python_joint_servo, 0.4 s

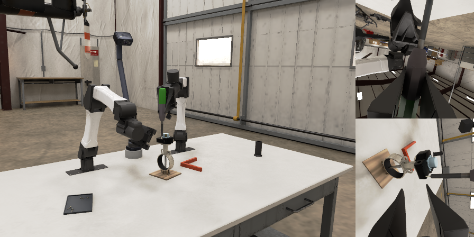R joints 4 21 84 79 28 0, 363 -130 195, -9 88 -46, 2 47 88, 40. L joints 46 -3 92 18 80 -3, 364 -57 315, 52 -80 -30, 84 55 0, 30. Camera 1438 -815 511, -77 61 -17, 62 79 2
right.servo_j([0.064, 0.367, 1.467, 1.371, 0.484, -0.006])
right.gripper.move(0.040)
left.servo_j([0.807, -0.049, 1.610, 0.321, 1.397, -0.051])
left.gripper.move(0.030)

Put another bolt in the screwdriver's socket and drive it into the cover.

left.servo_j([0.807, -0.045, 1.615, 0.315, 1.398, -0.051])
left.gripper.move(0.020)
